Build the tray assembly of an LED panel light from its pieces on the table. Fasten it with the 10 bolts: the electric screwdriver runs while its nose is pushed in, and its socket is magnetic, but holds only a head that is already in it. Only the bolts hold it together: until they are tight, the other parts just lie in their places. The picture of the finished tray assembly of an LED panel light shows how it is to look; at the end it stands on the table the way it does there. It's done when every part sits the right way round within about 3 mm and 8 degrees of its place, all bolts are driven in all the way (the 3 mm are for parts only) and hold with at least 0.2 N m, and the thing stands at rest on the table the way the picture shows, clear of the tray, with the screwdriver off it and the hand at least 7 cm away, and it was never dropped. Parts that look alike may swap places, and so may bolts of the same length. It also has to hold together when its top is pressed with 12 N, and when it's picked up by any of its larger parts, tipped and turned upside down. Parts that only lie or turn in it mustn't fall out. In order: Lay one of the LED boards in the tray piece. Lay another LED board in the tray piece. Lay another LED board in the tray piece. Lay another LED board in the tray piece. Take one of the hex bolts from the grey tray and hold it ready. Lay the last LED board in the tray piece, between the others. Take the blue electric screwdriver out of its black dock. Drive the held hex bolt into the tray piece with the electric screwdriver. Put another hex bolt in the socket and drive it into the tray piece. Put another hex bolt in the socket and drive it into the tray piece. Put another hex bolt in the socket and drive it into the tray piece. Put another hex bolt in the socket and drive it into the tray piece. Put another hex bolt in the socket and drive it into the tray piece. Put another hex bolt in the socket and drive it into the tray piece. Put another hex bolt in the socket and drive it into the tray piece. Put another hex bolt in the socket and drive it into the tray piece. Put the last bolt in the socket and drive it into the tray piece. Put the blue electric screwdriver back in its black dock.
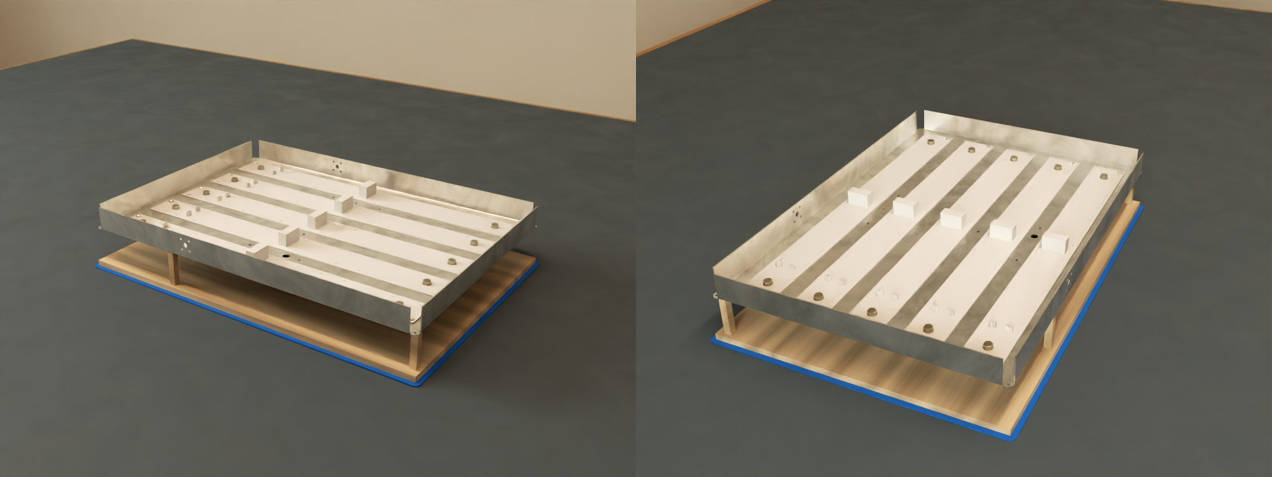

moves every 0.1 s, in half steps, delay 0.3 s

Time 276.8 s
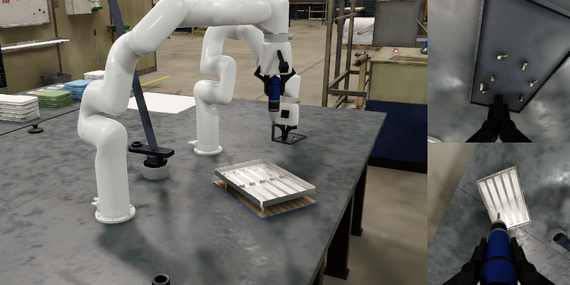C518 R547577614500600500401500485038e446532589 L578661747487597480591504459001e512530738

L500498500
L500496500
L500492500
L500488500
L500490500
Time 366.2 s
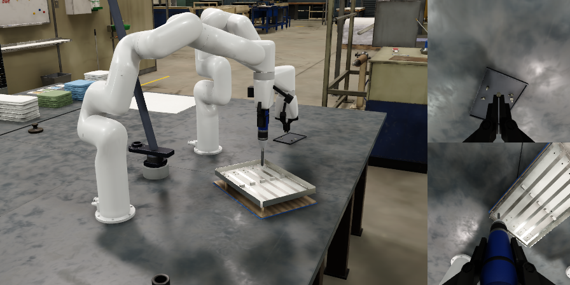C518 R542612646500600500464500407038e448536597 L581650742503600497406504534002e500525720

L499476388465514517500
L497474386465516519500
L496476393465514519500
L497478395465514519500
R498510500 L495478397467514519500
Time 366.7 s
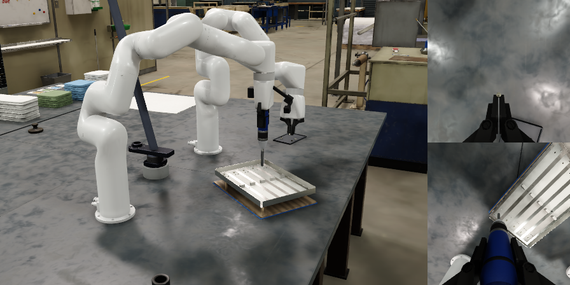C518 R542613646500600500464500407038e448536597 L580644713487594467411503545002e502525720

R498512498 L495478397468514521500
L494476393468514523500e560520533
L494476393468514523500
R500510500 L497476395468514525500
L497478396470514524500
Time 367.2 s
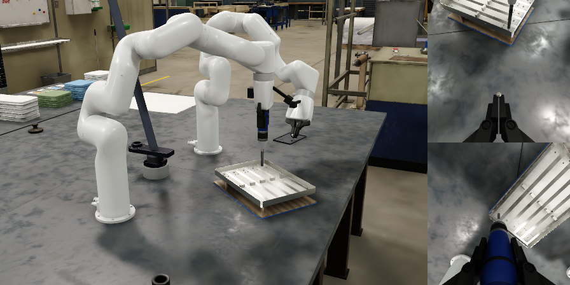C518 R542613646500600500464500407038e448536597 L579638685466576445417503555002e514529725

R500512498 L497478407474512522500
L498480421479510519500
L500486449486506513500
L497492468489504508500
L499496486
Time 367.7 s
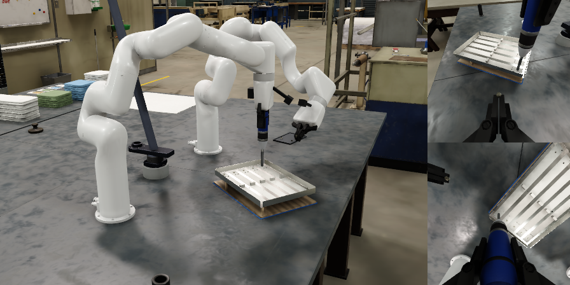C518 R542613646500600500464500407038e448536597 L578632660446553435423501564002e530537731

R500512500
hold
hold
R498510498 L500500500
hold
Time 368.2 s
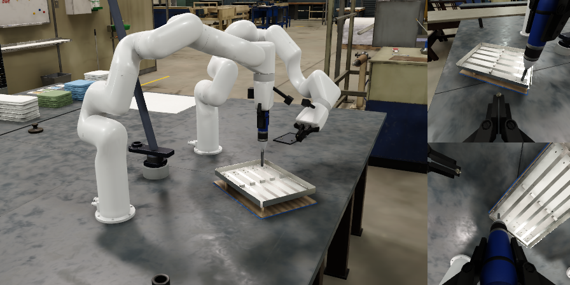C518 R542614646500600500464500407038e449536597 L578631655443548433424502566002e533540731

hold
hold
R500510500
hold
R498508500
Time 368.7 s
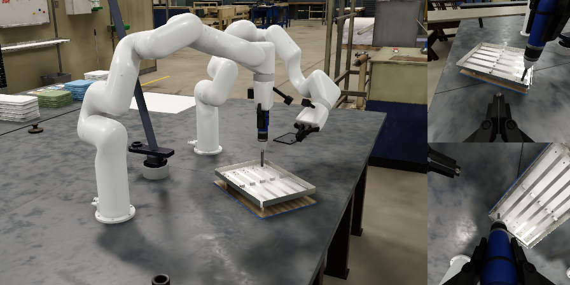C518 R542614646500600500464500407038e448536597 L578631655443548433424502565002e533540731

hold
hold
hold
hold
hold
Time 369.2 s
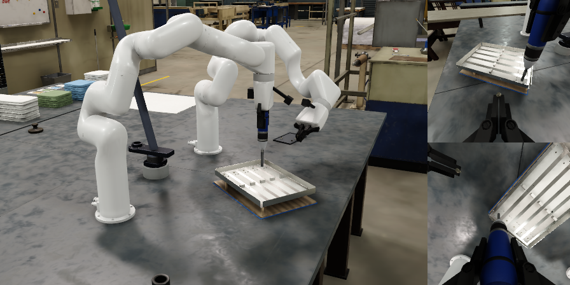C518 R542614646500600500464500407038e448536597 L578631655443548433424502565002e533540731

hold
hold
hold
hold
hold
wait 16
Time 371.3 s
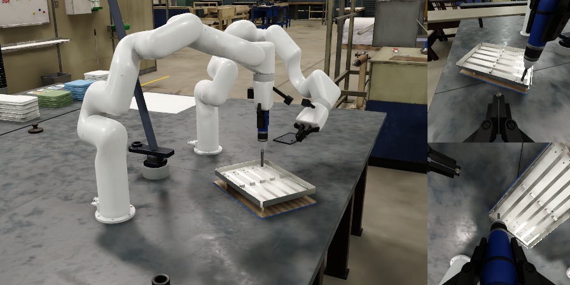C518 R542614646500600500464500407038e448536597 L578631655443548433424502565002e533540731

R500506500
R500500500
R500490500
R498476500500502500500
R499454496500506500500
R504420491500514500500
